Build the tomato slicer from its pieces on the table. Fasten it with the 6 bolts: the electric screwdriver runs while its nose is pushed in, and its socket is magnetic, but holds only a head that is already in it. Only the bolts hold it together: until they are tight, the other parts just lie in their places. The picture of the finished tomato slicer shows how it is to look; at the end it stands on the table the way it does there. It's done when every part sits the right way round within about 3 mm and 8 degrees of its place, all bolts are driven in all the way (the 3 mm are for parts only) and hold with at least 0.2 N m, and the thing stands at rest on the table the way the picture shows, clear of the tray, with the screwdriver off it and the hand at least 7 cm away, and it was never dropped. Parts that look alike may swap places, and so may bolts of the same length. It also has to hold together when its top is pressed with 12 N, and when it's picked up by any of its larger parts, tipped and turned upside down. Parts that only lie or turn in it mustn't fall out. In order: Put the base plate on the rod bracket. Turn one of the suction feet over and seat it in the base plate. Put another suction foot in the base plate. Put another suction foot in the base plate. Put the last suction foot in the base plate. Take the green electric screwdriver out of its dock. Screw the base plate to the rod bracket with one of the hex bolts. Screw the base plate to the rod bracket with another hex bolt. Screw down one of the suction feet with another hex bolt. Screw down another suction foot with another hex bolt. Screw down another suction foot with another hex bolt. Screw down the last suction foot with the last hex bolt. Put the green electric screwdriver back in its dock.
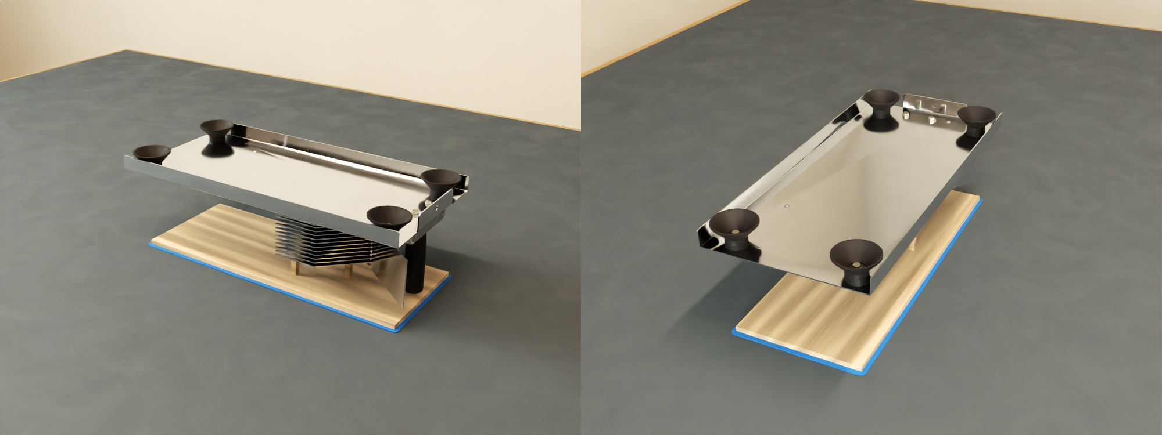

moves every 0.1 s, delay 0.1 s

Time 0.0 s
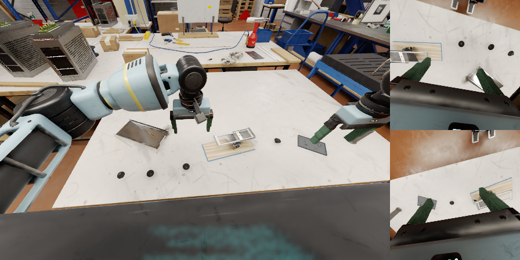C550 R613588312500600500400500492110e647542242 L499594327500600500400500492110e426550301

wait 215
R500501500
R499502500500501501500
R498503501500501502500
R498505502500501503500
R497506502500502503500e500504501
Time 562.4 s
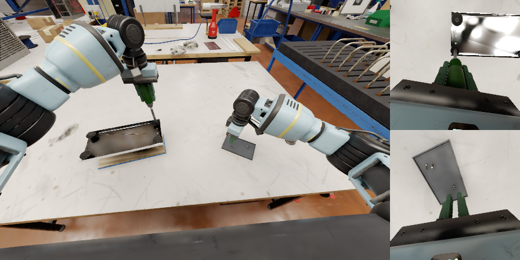C550 R544623337500600500444500417012e604572288 L456578354501600500400501492031e415542290

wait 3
L500500499
L500501499
hold
L500500500
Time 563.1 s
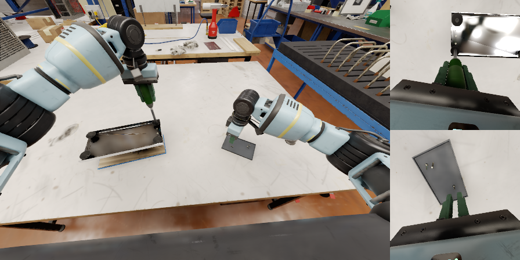C550 R544623337500600500444500417012e604572288 L456579353501600500400501492031e415542290

L500501500
hold
L500501499
L499501499
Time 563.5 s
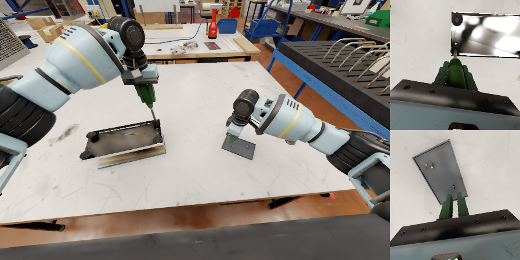C550 R544623337500600500444500417012e604572288 L456579353501600500400501492031e415542290

L499502500
L500499500
hold
hold
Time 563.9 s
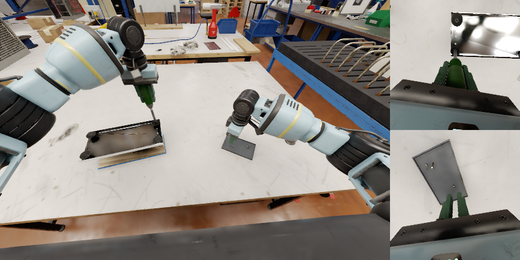C550 R544623337500600500444500417012e604572288 L456579353501600500400501492031e415542290

hold
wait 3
L499499501
L499500502
L499500501
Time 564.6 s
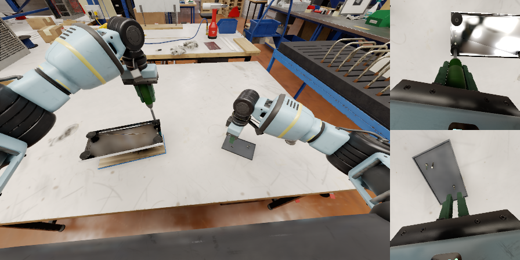C550 R544623337500600500444500417012e604572288 L455579354501600500400501492031e415542290

L499500499
L499500498
L501501498
L503500499
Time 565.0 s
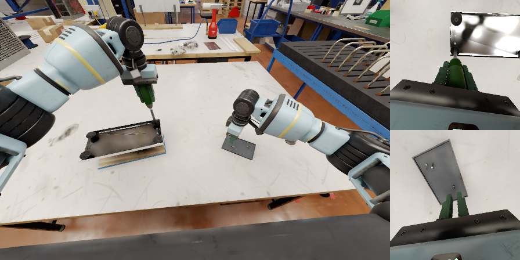C550 R544623337500600500444500417012e604572288 L455579353501600500400501492031e414542290

L503500500
L502500501
L501500502
L500500501
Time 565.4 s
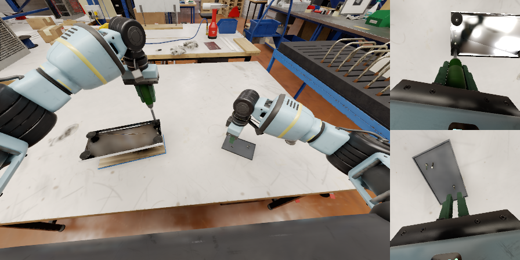C550 R544623337500600500444500417012e604572288 L456579354500600500400500492031e415542290

L499500501
L499500500
L499500499
L500500499
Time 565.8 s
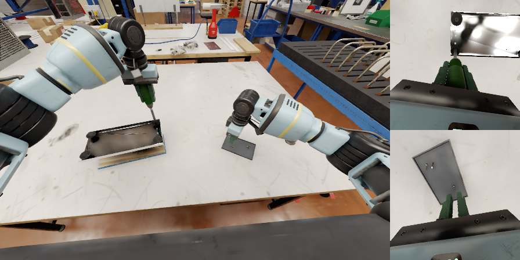C550 R544623337500600500444500417012e604572288 L455579354500600500400500492031e415542290

L501500499
L502500499
hold
L502500500
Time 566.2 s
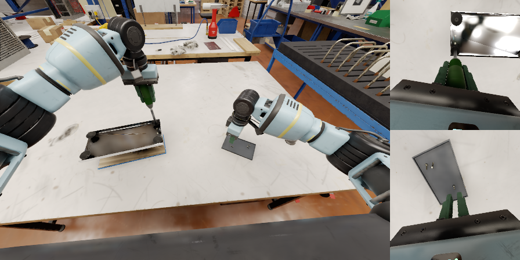C550 R544623337500600500444500417012e604572288 L456579353500600500400500492031e415542290

L502500501
L501500501
hold
L500500500
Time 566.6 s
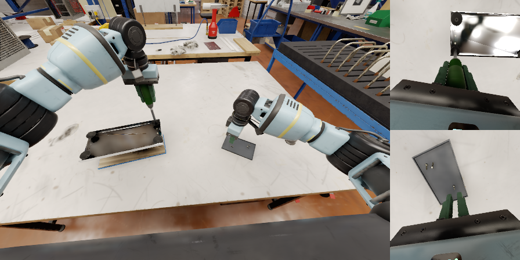C550 R544623337500600500444500417012e604572288 L456579354499600500400499492031e416542290

L499500500
hold
L500500500
L501500499
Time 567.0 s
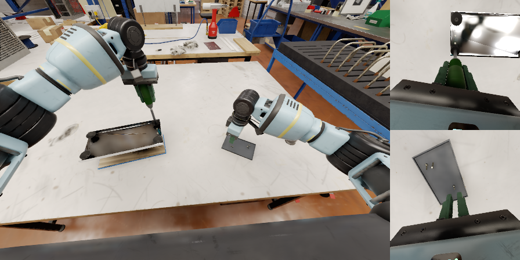C550 R544623337500600500444500417012e604572288 L455579354500600500400500492031e415542290

hold
L501500500
hold
hold
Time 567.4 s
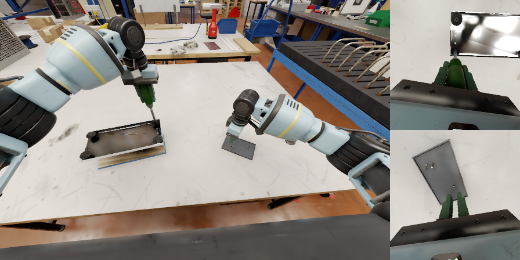C550 R544623337500600500444500417012e604572288 L456579354500600500400500492031e415542290

L500500500
hold
hold
hold
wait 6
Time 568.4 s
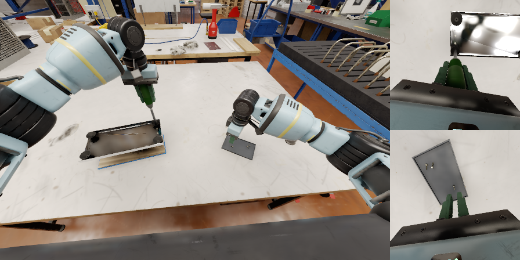C550 R544623337500600500444500417012e604572288 L455579354500600500400500492031e415542290

hold
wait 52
L501501500
L501503500
hold
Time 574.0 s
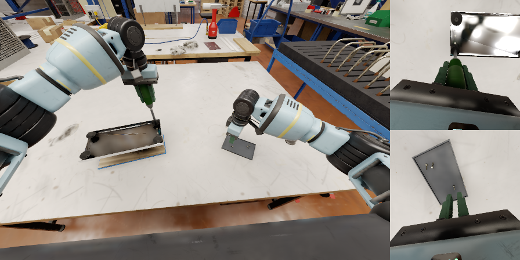C550 R544623337500600500444500417012e604572288 L455579354500600500400500492031e415542290

L500503500
L500503500
hold
hold
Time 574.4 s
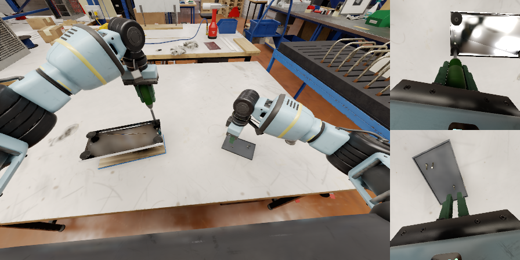C550 R544623337500600500444500417012e604572288 L455580354500600500400500492031e415543290

L501504500
L501505500
hold
L500505500
hold
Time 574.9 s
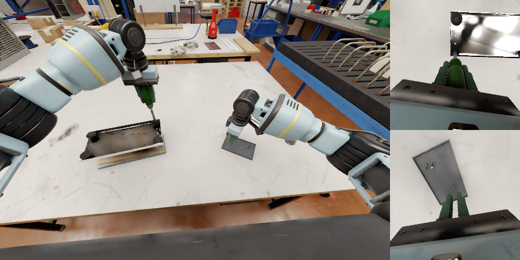C550 R544623337500600500444500417012e604572288 L455580354500600500400500492031e415543290

hold
L501505500
hold
L501505500
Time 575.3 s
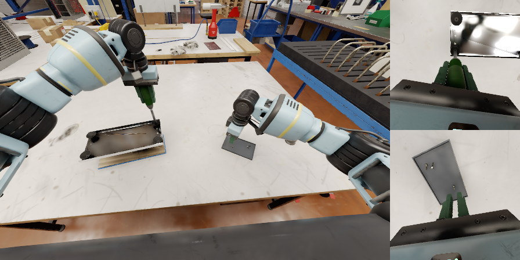C550 R544623337500600500444500417012e604572288 L455580354500600500400500492031e415543290

L500505500
hold
L500505500
L501506500
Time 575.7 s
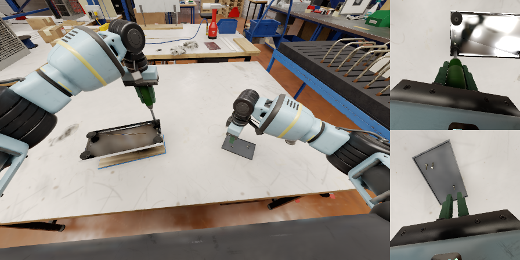C550 R544623337500600500444500417012e604572288 L455581354500600500400500492031e415543290

hold
hold
hold
hold
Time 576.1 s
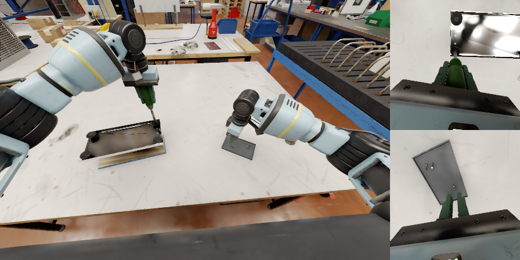C550 R544623337500600500444500417012e604572288 L455581354500600500400500492031e415543290

L500505500
hold
hold
L501506500
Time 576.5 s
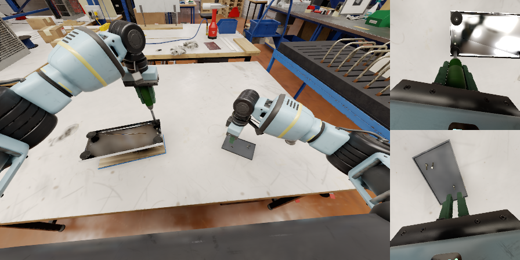C550 R544623337500600500444500417012e604572288 L455581354500600500400500492031e415543290

hold
hold
hold
hold
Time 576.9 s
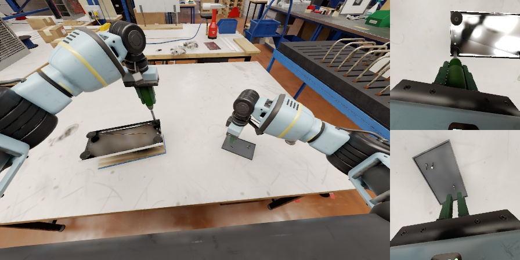C550 R544623337500600500444500417012e604572288 L455581354500600500400500492031e415544290

hold
hold
L500506500
hold
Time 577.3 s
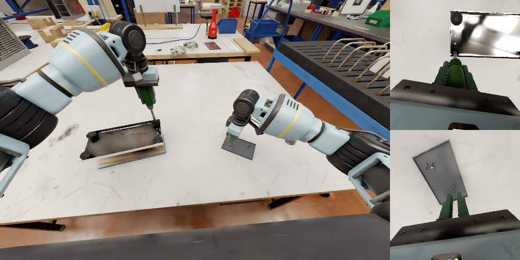C550 R544623337500600500444500417012e604572288 L455581354500600500400500492031e415544290

hold
hold
hold
hold
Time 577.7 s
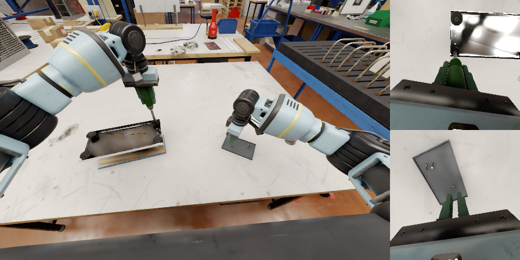C550 R544623337500600500444500417012e604572288 L455581354500600500400500492031e415544290

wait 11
R500501500
R500503500
R501508501500501500500 L501506500
R501515502
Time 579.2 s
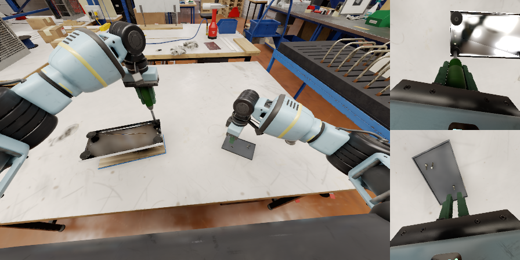C550 R544624337500600500444500417012e604572288 L455581354500600500400500492031e415544290

R500519501500501500500
R500519500500501500500
R500516501500501500500
R499511500
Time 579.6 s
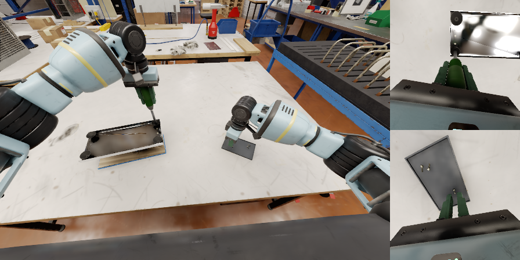C550 R544631337500600500443500418012e604575287 L455581354500600500400500492031e415544290

R499507500
hold
hold
R499501501
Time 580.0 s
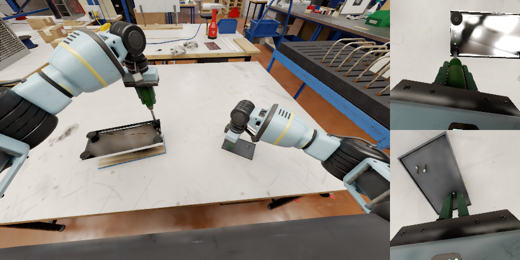C550 R544634337500600500442500418012e603576287 L455581354500600500400500492031e415544290

R499501501500500500488
hold
hold
hold
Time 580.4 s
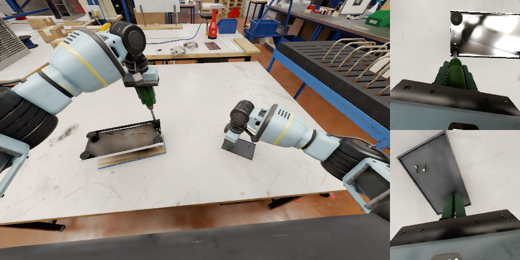C550 R544634337500600500443500418002e603577287 L455581354500600500400500492031e415544290

hold
hold
hold
hold
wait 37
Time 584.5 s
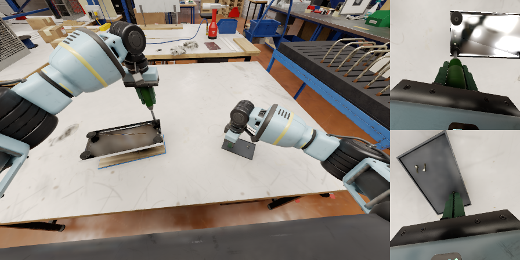C550 R544634337500600500442500418002e603577287 L455581354500600500400500492031e415544290

hold
hold
hold
hold
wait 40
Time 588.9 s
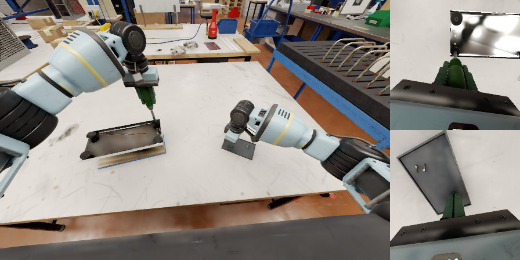C550 R544634337500600500442500418002e603577287 L455581354500600500400500492031e415544290

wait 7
R500500500
R500497500 L500504500
R500494501 L500502500
R498489500499502501500 L500496500
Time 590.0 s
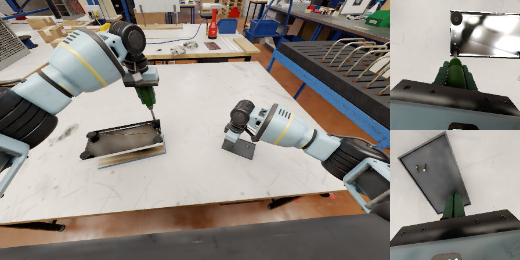C550 R544633337500600500442500418002e603576287 L455581354500600500400500492031e415544290

R495485499497505503500 L501489500
R489484498495510505500 L504479497500503500500
R483486497493515508500 L508467494500507500500e504478500
R479491497490519510500 L515467490500511500500e504471499
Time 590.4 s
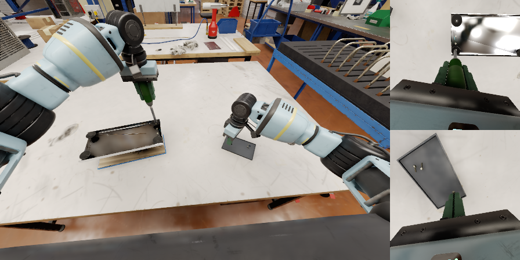C550 R540627337494600495434492425002e602575287 L457575353500600500400500495031e415541290

R476495498488521511500 L523469486500514500500e506470499
R475497497486522510500 L531479481499517500500e507477499
R476496496486522509500e489508503 L536487477499518500500e508483499
R476495496484521509500 L537496473500518500500e507488500
